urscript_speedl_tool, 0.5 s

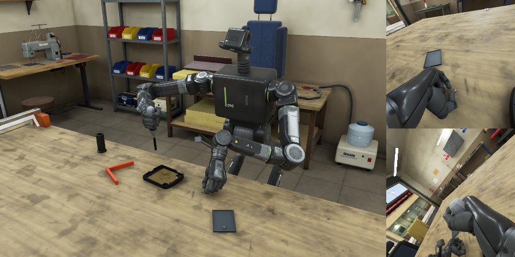R -130 466 1226, 82 0 -57, -57 0 -82, 0, tips 36 65 102, 20 37 69, 5 35 69, -9 31 66, -21 29 64. L 34 727 1085, -41 91 -4, -16 -3 99, 3, tips 18 -34 106, 18 -61 108, 7 -43 74, -10 -40 66, -21 -39 59. Base. Camera 734, -1 39 92, 100 2 0

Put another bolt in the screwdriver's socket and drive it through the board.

speedl(in_tool([0.000, 0.000, 0.000, 0.00, 0.00, 0.00]), a=5) # right
rq_move(255) # right
set_thumb([0.000, 0.000, 0.000]) # right
set_index([0.000, 0.000, 0.000]) # right
set_middle([0.000, 0.000, 0.000]) # right
set_ring([0.000, 0.000, 0.000]) # right
set_little([0.000, 0.000, 0.000]) # right
speedl(in_tool([0.001, 0.002, 0.016, -0.01, 0.00, 0.01]), a=5) # left
rq_move(246) # left
set_thumb([0.000, 0.000, 0.000]) # left
set_index([0.000, 0.000, 0.000]) # left
set_middle([0.000, 0.000, 0.000]) # left
set_ring([0.000, 0.000, 0.000]) # left
set_little([0.000, 0.000, 0.000]) # left
set_base([0.000, 0.000, 0.000])
